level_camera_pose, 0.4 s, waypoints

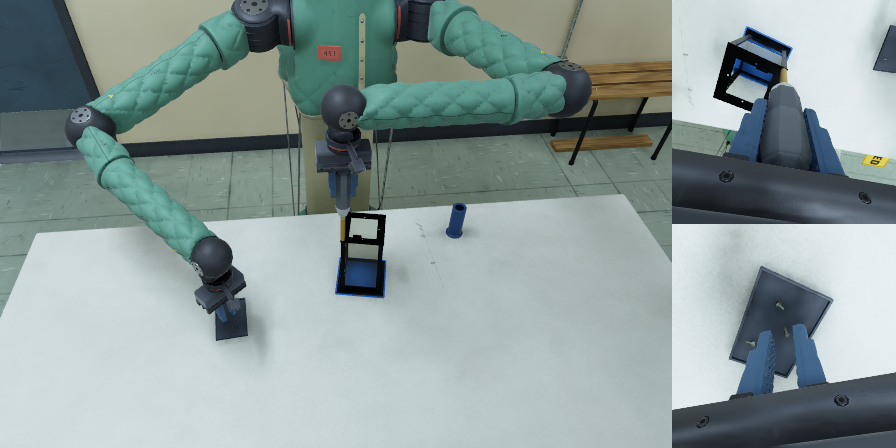R -273 1065 733, 0 100 0, -68 0 -73, 18. L 11 761 840, 0 100 0, -100 0 -8, 32. Base. Camera 1114, 0 72 70, 100 1 0
R432766433500600500432500427018 L503690460500600500400500492032 B500500500

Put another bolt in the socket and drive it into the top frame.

R432772433500600500427500432007 L503691460500600499400500492018
